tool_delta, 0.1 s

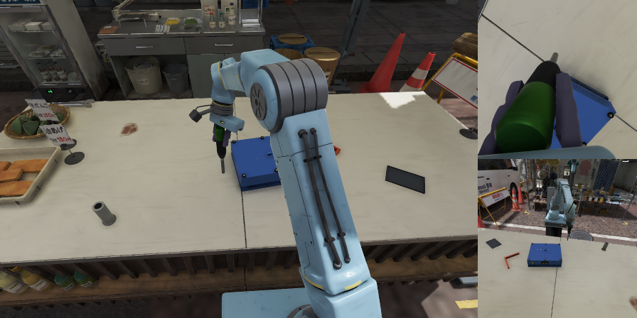R -70 479 556, -20 94 -27, -79 1 61, 30. Base. Camera 774, 0 72 70, 100 0 0

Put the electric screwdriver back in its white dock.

R543529496494500518470 B500500500
